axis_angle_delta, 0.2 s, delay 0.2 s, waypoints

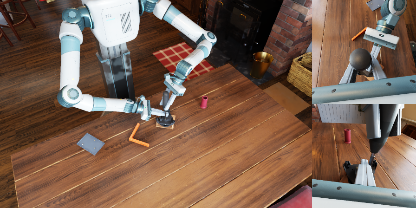R 555 75 92, 39 82 -42, 90 -43 0, 0. L 569 51 203, 5 -49 -87, -100 -9 0, 37. Base. Camera 1318 -409 1220, -58 31 -75, 49 87 -2

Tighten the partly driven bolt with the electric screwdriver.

right position: -0.1 0.0 -0.4; rotation: -0.77 0.64 0.06 0.6
left position: 0.0 0.0 -0.4; rotation: 0.34 -0.36 0.87 0.6; gripper: 0.0
base: 0.0 0.0 0.0
